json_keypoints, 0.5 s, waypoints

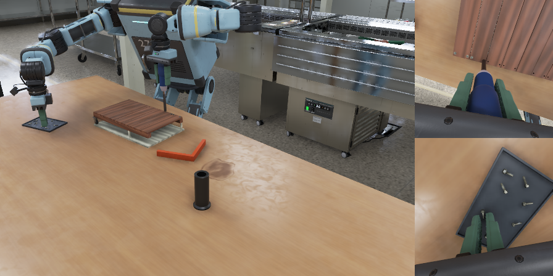R 631 -212 22, 0 0 -100, -75 -66 0, 9. L 420 210 185, 0 1 -100, -21 -98 -1, 34. Base. Camera 1590 935 619, -81 -38 -44, -42 91 0
{"right": {"points": [632.0, -212.3, 141.9, 642.2, -202.8, 21.8, 620.7, -222.0, 22.0]}, "left": {"points": [419.8, 208.5, 304.7, 414.5, 183.3, 184.4, 426.1, 236.1, 185.0]}, "base": [0.0, 0.0, 0.000]}

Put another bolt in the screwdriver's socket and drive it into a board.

{"right": {"points": [632.1, -212.4, 141.8, 642.5, -202.7, 21.8, 620.5, -222.2, 21.9]}, "left": {"points": [419.9, 208.5, 298.4, 416.0, 190.1, 178.2, 424.6, 229.3, 178.7]}, "base": [0.1, 0.2, 0.000]}
